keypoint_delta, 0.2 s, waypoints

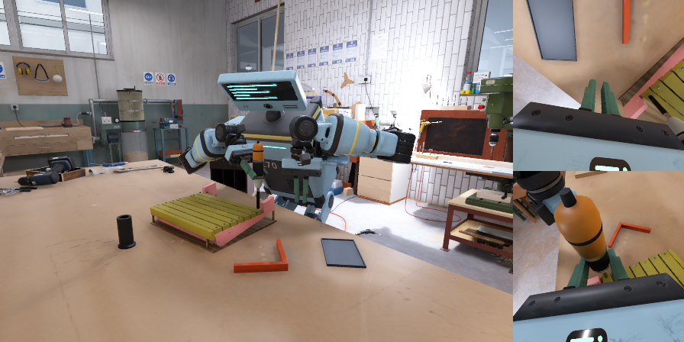R 6 209 891, 51 56 -65, -79 0 -61, 34. L 132 268 829, 0 100 -1, -96 0 29, 11. Base. Camera 1153, 0 22 98, 100 0 0

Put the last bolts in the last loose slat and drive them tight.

R501500501473500480527500522 L500500500
